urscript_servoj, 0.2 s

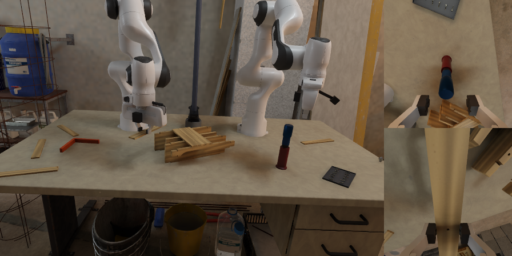R joints -3 5 20 142 -4 33 -131, 514 -212 158, 0 0 -100, 47 88 0, 31. L joints 8 -10 -17 142 -4 47 -120, 512 434 258, 1 0 -100, 92 -39 1, 50. Camera 1473 -35 515, -94 2 -33, 0 100 5
servoj([-0.0437, 0.0946, 0.3543, 2.4723, -0.0680, 0.5832, -2.2798]) # right
rq_move(158) # right
servoj([0.1326, -0.1832, -0.2969, 2.4783, -0.0631, 0.8276, -2.0857]) # left
rq_move(95) # left

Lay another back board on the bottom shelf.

servoj([-0.0268, 0.0842, 0.3915, 2.4657, -0.0435, 0.6021, -2.4123]) # right
rq_move(254) # right
servoj([0.0703, -0.2195, -0.3505, 2.5257, -0.0930, 0.8128, -2.0989]) # left
rq_move(108) # left
